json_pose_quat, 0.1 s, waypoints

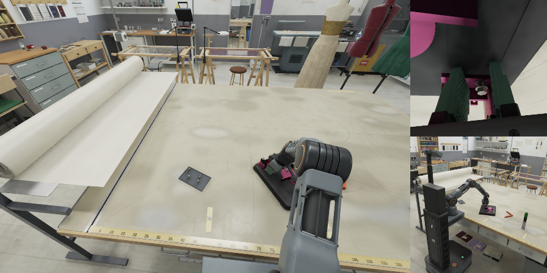R 609 -126 807, 21 20 -96, -71 70 -1, 27. Base. Camera 25 174 1502, 76 7 -64, 9 -100 0
{"arm": {"position": [0.609, -0.126, 0.807], "rotation": [0.136, -0.381, 0.913, 0.051], "gripper": 0.027}, "base": [0.000, 0.000, 0.000]}

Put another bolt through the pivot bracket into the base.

{"arm": {"rotation": [0.133, -0.381, 0.913, 0.052], "gripper": 0.025}}
